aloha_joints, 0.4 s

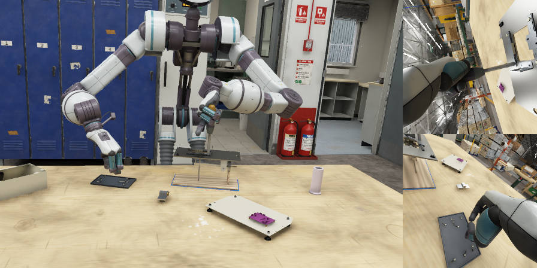R joints 30 47 -16 96 63 -60 -14, 664 -364 48, -5 11 -99, 88 47 0, 0, tips 24 46 133, 27 71 135, 9 54 93. L joints 64 32 -68 118 -12 -74 -1, 729 30 255, 77 49 -41, -56 83 -5, 0, tips 85 -118 98, 31 -41 86, 8 -44 69. Torso joints 519. Base. Camera 1966 -312 532, -95 20 -24, 19 98 6
[1.115, 0.554, -1.193, 2.052, -0.212, -1.290, -0.022, 0.00, 0.085, -0.118, 0.098, 0.031, -0.041, 0.086, 0.008, -0.044, 0.069, 0.529, 0.813, -0.279, 1.673, 1.108, -1.052, -0.242, 0.00, 0.024, 0.046, 0.133, 0.027, 0.071, 0.135, 0.009, 0.054, 0.093, 0.519, 0.000, 0.000, 0.000]

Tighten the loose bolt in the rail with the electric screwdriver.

[1.114, 0.554, -1.197, 2.051, -0.224, -1.288, -0.025, 0.00, 0.083, -0.118, 0.098, 0.031, -0.041, 0.080, 0.007, -0.049, 0.068, 0.531, 0.813, -0.280, 1.673, 1.108, -1.052, -0.242, 0.00, 0.024, 0.046, 0.133, 0.027, 0.071, 0.135, 0.009, 0.055, 0.092, 0.518, 0.000, 0.000, 0.000]
